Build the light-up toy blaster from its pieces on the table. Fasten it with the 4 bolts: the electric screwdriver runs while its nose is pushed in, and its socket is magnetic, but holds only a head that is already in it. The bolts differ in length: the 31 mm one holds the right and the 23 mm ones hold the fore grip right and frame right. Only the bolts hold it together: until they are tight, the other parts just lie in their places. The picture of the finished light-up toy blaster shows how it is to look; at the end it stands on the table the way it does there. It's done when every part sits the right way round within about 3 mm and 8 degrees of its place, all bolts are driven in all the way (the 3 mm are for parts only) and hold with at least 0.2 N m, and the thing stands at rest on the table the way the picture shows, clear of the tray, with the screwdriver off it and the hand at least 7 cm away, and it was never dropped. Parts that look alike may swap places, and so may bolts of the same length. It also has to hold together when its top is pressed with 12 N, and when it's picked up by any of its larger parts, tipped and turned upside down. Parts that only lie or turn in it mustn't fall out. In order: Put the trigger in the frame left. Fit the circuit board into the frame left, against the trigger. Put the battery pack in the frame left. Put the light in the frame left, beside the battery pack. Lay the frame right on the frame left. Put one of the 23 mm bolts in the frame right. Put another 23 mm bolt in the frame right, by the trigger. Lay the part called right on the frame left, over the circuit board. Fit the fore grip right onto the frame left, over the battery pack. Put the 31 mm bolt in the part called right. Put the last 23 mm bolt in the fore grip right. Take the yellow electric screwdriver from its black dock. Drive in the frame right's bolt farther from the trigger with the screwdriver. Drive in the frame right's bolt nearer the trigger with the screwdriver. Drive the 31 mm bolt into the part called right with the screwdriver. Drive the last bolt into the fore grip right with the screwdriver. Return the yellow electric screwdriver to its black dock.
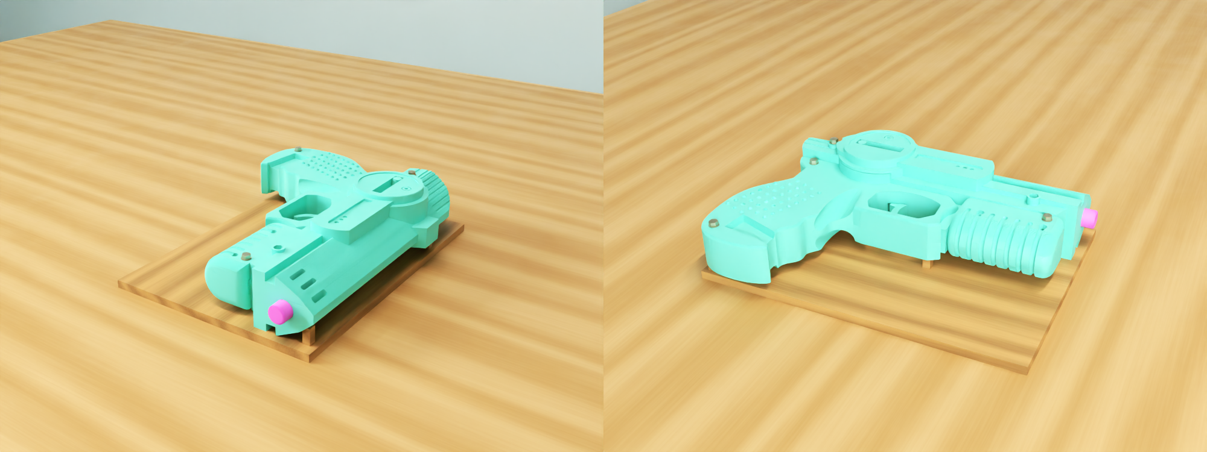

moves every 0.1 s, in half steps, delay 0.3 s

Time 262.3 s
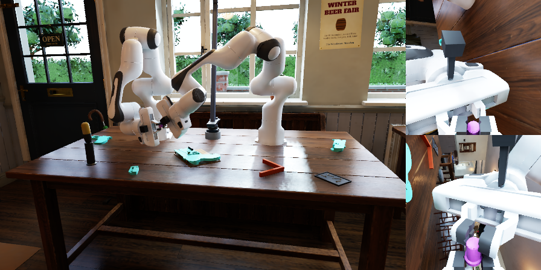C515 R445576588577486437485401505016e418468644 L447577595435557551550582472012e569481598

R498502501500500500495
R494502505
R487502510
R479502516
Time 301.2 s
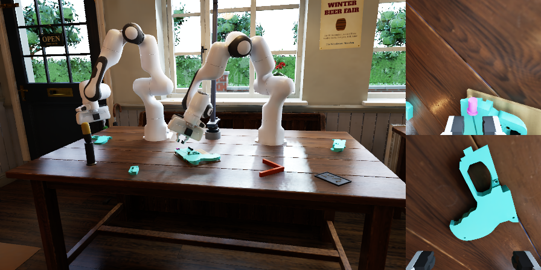C515 R333598675513599494579494562080e400458674 L467604612455588484579547538019e545479626

R511522489506552505500
R511522489506552505500
R511522489506552505500
R511522489505550506500
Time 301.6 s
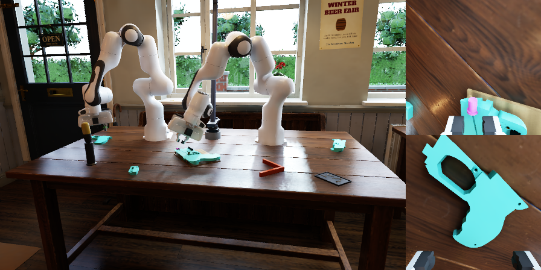C515 R335603673507600496596494526080e399461665 L467604612455588484579547538019e545479626

R510520490504548505500
R507518492504542505500
R504514492502534503500
R505510494501524504500
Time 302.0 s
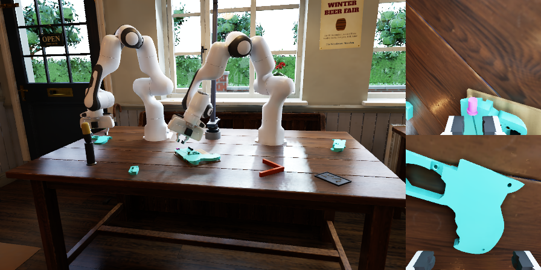C515 R337607671502600498600497492080e398463659 L467604612455588484579547538019e545479626

R504506495500514503500
R502504499
R500502500
hold
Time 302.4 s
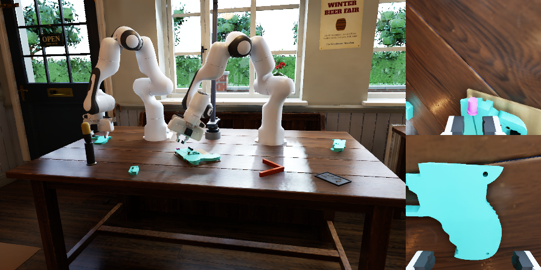C515 R338611669498600499593501464080e397466653 L467604612455588484579548538019e545479626

hold
hold
hold
hold
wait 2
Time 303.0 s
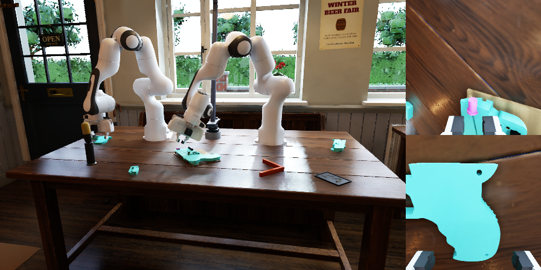C515 R339611669498600499593501464080e397467653 L467604612455588484579548538019e545479626

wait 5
R500502500
R500506500
R498512501
R498516501
R499522498
R500524500
R500522500
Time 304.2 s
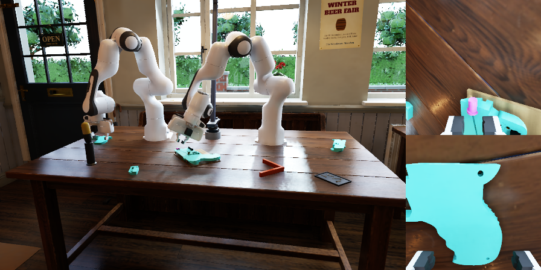C515 R338613669498600499593501464080e395468651 L467604612455588484579548538019e545479626

R500516500
R500510500
R500506500
R500504500
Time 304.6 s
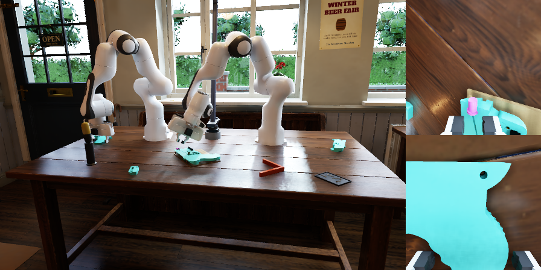C515 R338618669498600499593501464080e392472647 L467604612455588484579548538019e545479626

hold
hold
R500500500500500500460
R500500500500500500460
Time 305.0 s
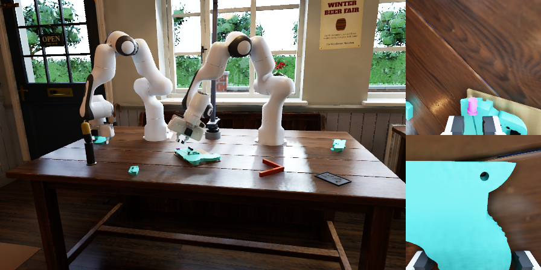C515 R338619669498600499593501464080e391473646 L467604612455588484579548538019e545479626

R500500500500500500460
R500500500500500500460
R500500500500500500490
R500500500500500500490
R500500500500500500490
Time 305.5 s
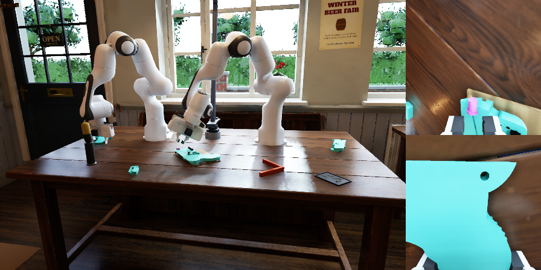C515 R338619669498600499593501464064e391473646 L467604612455588484579548538019e545479626

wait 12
R500500500500500500514
R500500500500500500507
hold
hold
R500500500500500500509
hold
R502500499
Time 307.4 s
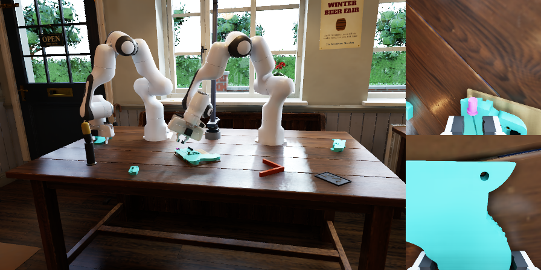C515 R338619669498600499593501464071e391473646 L467604612455588484579548538019e545479626

hold
R502496499
R500490500
R499478498
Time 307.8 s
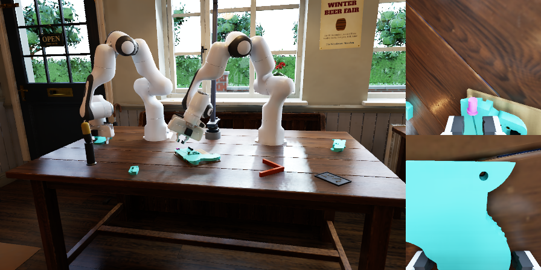C515 R338619669498600499593501464080e391473646 L467604612455588484579548538019e545479626

R499468498
R500464500
R500466500
R500470500
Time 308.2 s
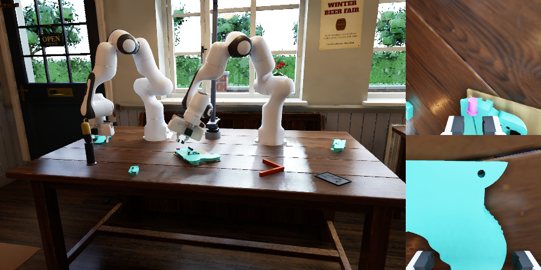C515 R338615668498600499593501464080e393471648 L467604612455588484579548538019e545479626

R498478501
R500488503
R500496500
hold
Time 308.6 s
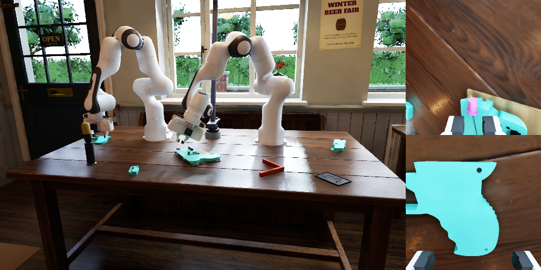C515 R338608669499600499593501464080e399464656 L467604612455588484579548538019e545479626

hold
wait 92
R500504500500502500500
R500514500500504500500
R500520500501506502500
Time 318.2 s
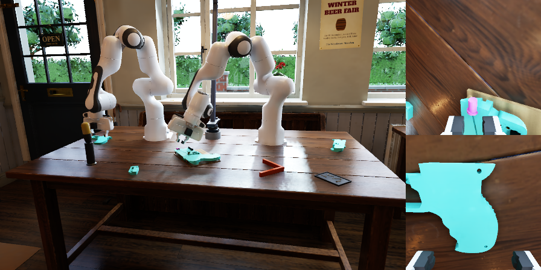C515 R338608669498600499593501464080e399464657 L467604612455588484579548538019e545479626

R500514500
hold
hold
R500500500
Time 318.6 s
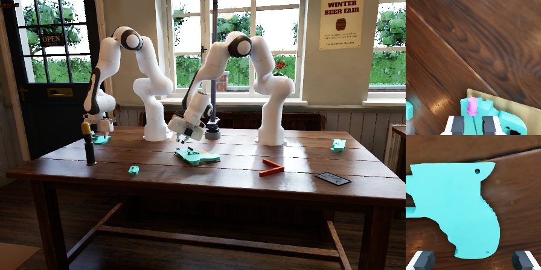C515 R338611669498600500592502461080e397466654 L467604612455588484579548538019e545479626

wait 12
R500502500
R500504500
R500510500499498498500
R500516500
R500522500500498500500
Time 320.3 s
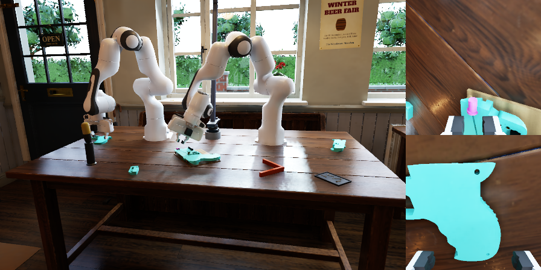C515 R338611669498600500592502460080e397467653 L467604612455588484579548538019e545479626

R500524500500496500500
R500522500
R500518500
R500514500
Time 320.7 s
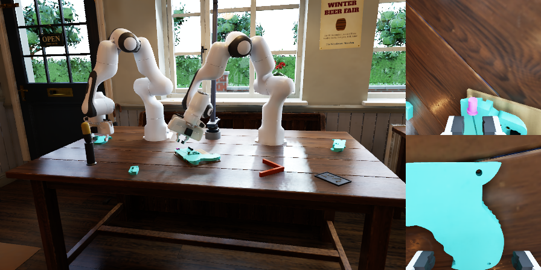C515 R338615669498600500593502462080e394469651 L467604612455588484579548538019e545479626

R500508500
R499504498
hold
hold
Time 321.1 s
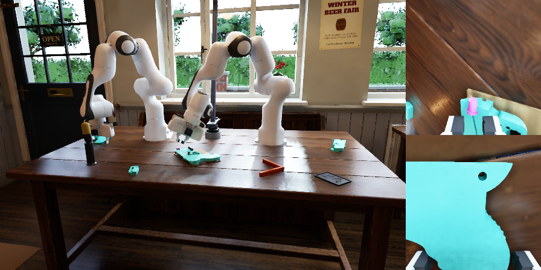C515 R338618669498600500593501463080e391473647 L467604612455588484579548538019e545479626

R501500502500500500460
R501500502500500500460
R500500500500500500460
R500500500500500500490
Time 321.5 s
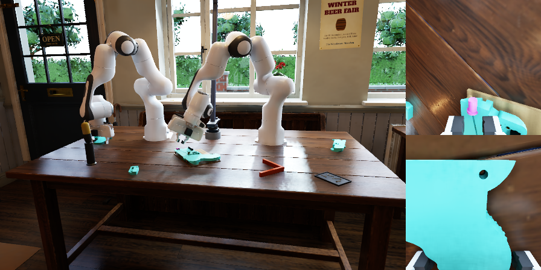C515 R338619668498600499593501463080e391473647 L467604612455588484579548538019e545479626

R500500500500500500490
R500500500500500500490
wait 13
R500500500500500500514
R500500500500500500507
hold
hold
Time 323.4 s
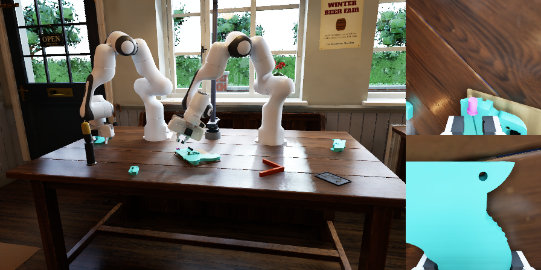C515 R338619669498600500593501463064e391473647 L467604612455588484579548538019e545479626

hold
hold
R500498500500500500509
hold
hold
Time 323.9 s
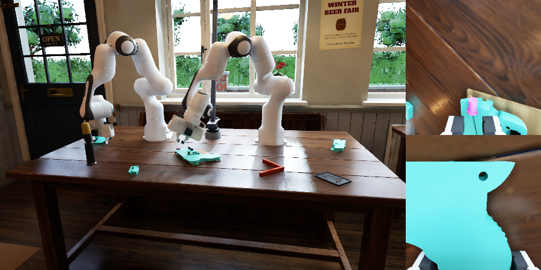C515 R338619669498600500593501463071e391473647 L467604612455588484579548538019e545479626

hold
R499496498
R500488500
R500478500
R499470498
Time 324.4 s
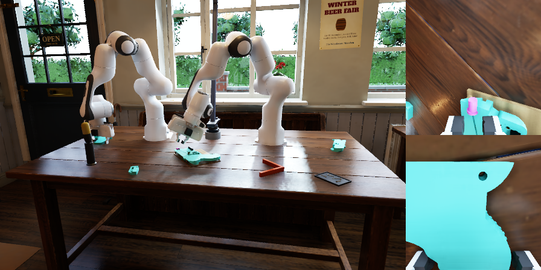C515 R338618669498600500593501463080e391473647 L467604612455588484579548538019e545479626

R499466498
R500464500
R501470502
R500478500
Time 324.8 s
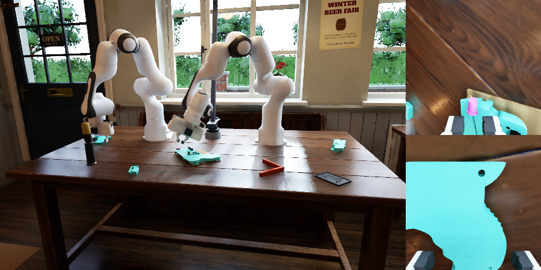C515 R338613668498600499593501463080e395468652 L467604612455588484579548538019e545479626

R500488500
hold
hold
hold
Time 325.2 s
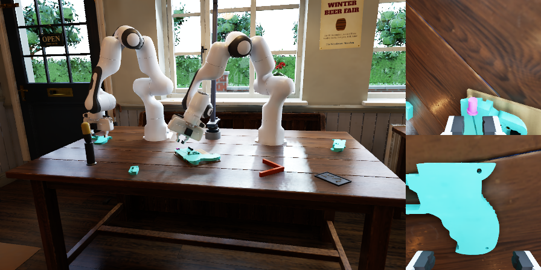C515 R338608669498600500593501463080e399464657 L467604612455588484579548538019e545479626

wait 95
R500502500
R500512500500498500500
R503522500
R503518500
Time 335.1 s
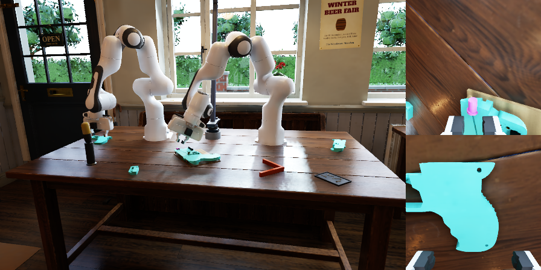C515 R338607669498600500593501463080e399464657 L467604612455588484579548538019e545479626

hold
hold
hold
hold
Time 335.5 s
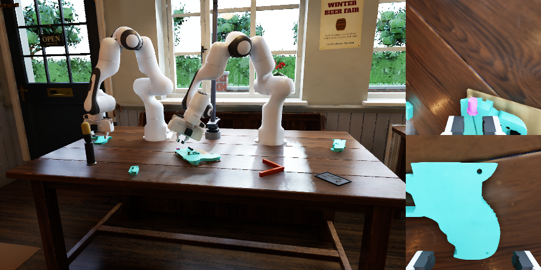C515 R339611669498600500593502464080e397466654 L467604612455588484579548538019e545479626

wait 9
R500504500
R500508500
R500512500
R500518500
R500522500
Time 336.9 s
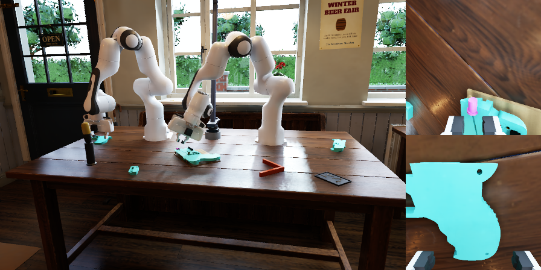C515 R339611669498600499593501464080e396466654 L467604612455588484579548538019e545479626

R500524500
R500522500
R500518500
R500510500
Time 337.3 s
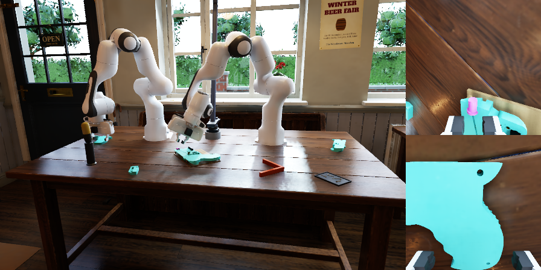C515 R339615669498600500593502464080e393470650 L467604612455588484579548538019e545479626

R500506500
R500504500
hold
hold
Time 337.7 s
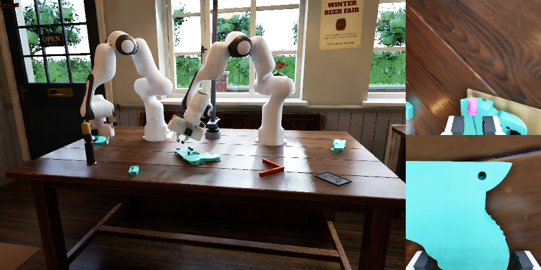C515 R339618669498600500593501464080e391472648 L467604612455588484579548538019e545479626

R500500500500500500460
R500500500500500500460
R500500500500500500460
hold
R500500500500500500460
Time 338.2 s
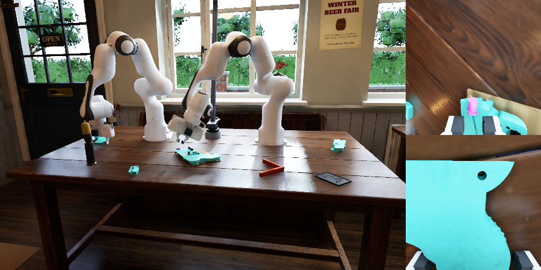C515 R339619668498600499593501464080e390473647 L467604612455588484579548538019e545479626

R500500500500500500490
R500500500500500500490
R500500500500500500490
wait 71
R500498500
R500494500
R498488501
R500478500
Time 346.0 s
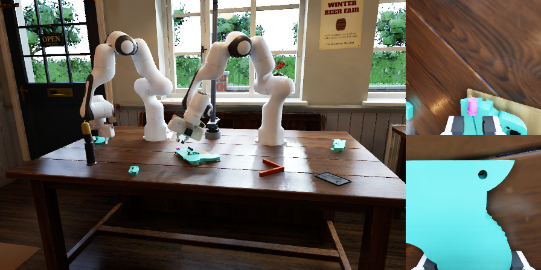C515 R339619668498600500593501464064e390473647 L467604612455588484579548538019e545479626

R499468498
R499458498
R499454498
R502452499
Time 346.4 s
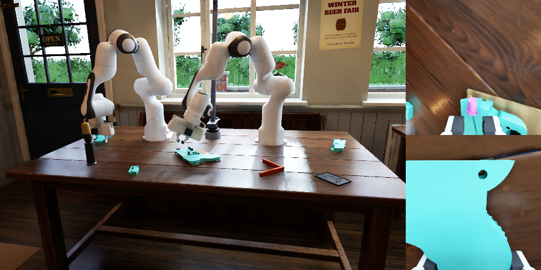C515 R338615669498600499593501464064e392471650 L467604612455588484579548538019e545479626

R502458499
R501470502
R501482502
hold
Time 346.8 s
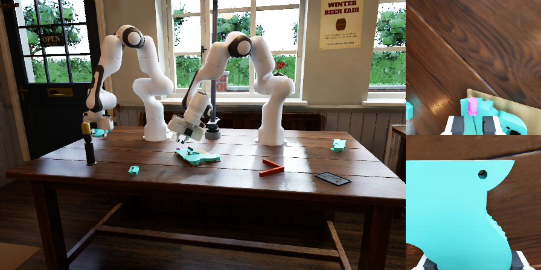C515 R338606668499600499593501464064e399463659 L467604612455588484579547538019e545479626

R499496498
hold
hold
R500500500
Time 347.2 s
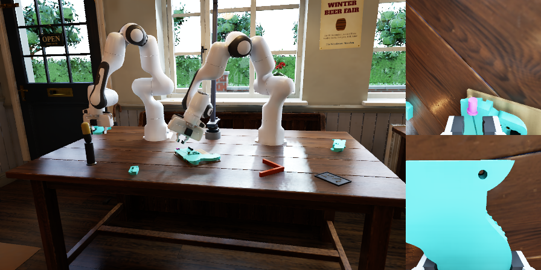C515 R339603668498600499593501464064e403460665 L467604612455588484579547538019e545479626

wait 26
R503500500502498499500e504502492 L498494501503496500500
R506498498500494497500 L498488501507492502500
R515494493498488494500e517496502 L497474500512484506500
R524490489497482490500e527494502 L498464497517474509500
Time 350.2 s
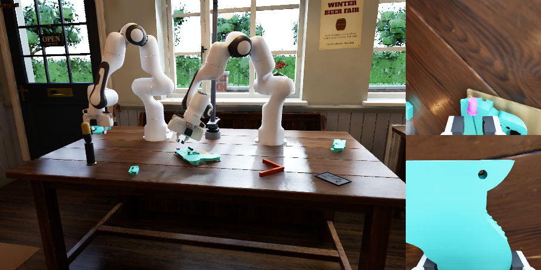C515 R339602668498600499593501464064e403460665 L467604612455588484579547538019e545479626

R533488487497476487500e535494496 L493450498524466512500
R538488484498472484500 L493442498531462514500
R541484481497468482500 L492438496534458514500
R543480480494466482500 L494440495535458513500
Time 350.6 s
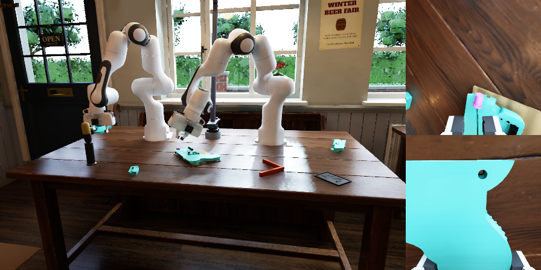C515 R343601667504600498596495474064e407459665 L466598612452587486570547554019e549476625

R545478480490466480500 L492442496535458513500
R548478481489464479500 L492444493535458513500
R550478480489462479500 L492446496535460513500
R550480477486462478500 L494448495537460512500
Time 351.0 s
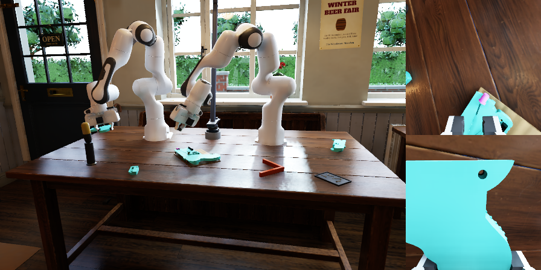C515 R352598663517598496598483498064e416458663 L464585611447584492544536582019e558469625

R550480477485462477500 L495448494539460511500
R552480475483462478500 L494450492539460511500e530480523
R552478475481462479500 L494452495539462511500
R553480474479464479500 L494452495539462511500
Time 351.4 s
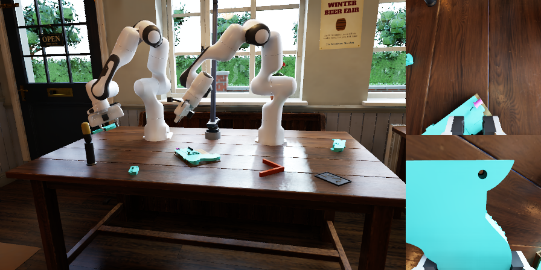C515 R364593658536593494589467531064e427459661 L463573610440580497509511599019e568464625

R552480475479466479500 L496454495540462510500
R550480477476466478500 L498456494542464508500
R551478478474466479500e503494518 L498458494542464508500
R553478477473468478500 L495460494540464507504
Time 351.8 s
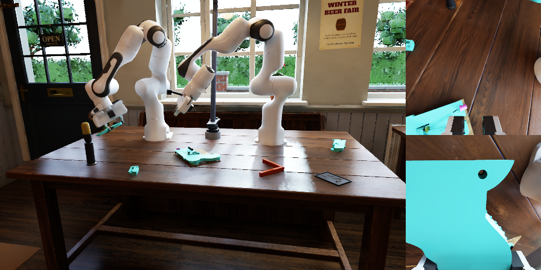C515 R373589653549587492574463556064e431459662 L462564609435576500484486598019e572461629

R553478477471468479500 L495464494540464507500
R550478477471470479500 L495466494543466507505
R550478477470472480500 L498466491543466507500
R547478476469472479500 L500466493543466507514
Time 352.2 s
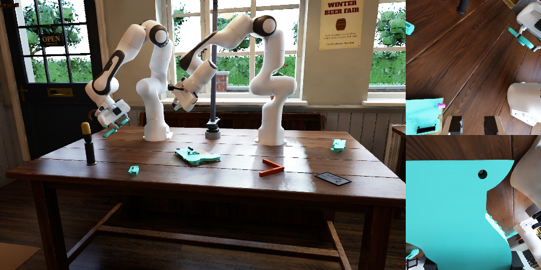C515 R384585648564576491552466579064e433458665 L461555608430571505460456580023e577457640

R549478478467474480500 L500468493543468507500
R549478478465476481500 L500470493545468506509
R550478477464476480500e487494515 L500474490546470505500
R549478475464478480500 L498476494546470505500
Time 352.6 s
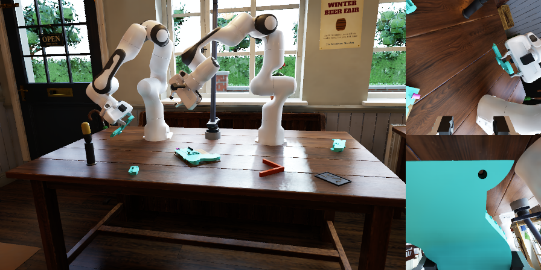C515 R395580644576564490529481594064e434458667 L461548607425565508446432549041e579456649

R550478477463480481500 L498478491545470503500
R551478478461482482500 L500478493546472505500
R553478480461482482500 L501480492546472505500
R551480478460484480500e481496512 L502482493548474504505
